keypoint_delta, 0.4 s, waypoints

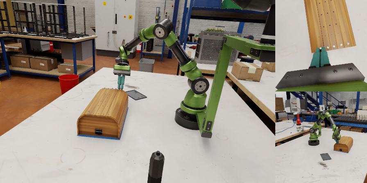R -74 367 972, -3 88 -48, -100 0 7, 6. Camera 493, 2 37 93, 100 -7 0

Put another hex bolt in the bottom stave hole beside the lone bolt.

R501483509522505510492509515
